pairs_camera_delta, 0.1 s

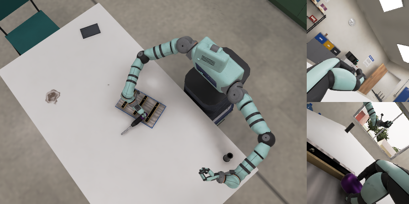R -69 96 1964, 22 54 81, 58 59 -56, 18, tips 13 18 104, 12 60 105, 5 36 57. L 253 354 1530, -66 -73 15, 74 -60 31, 0, tips 29 -54 86, 17 -35 54, 4 -34 54. Base. Camera 1909, -5 -34 -94

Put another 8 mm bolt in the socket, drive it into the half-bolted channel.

R: position x=+0 y=+0 z=-1 grip=-15 thumb thumb_x=+1 thumb_y=+19 thumb_z=-5 index index_x=+3 index_y=-20 index_z=-6 middle middle_x=+0 middle_y=+0 middle_z=-2 | L: position x=+0 y=+0 z=+0 thumb thumb_x=+0 thumb_y=+0 thumb_z=+0 index index_x=-1 index_y=+1 index_z=+1 middle middle_x=+0 middle_y=+0 middle_z=+0 | base forward=+0 left=+0 turn_left=+0.0
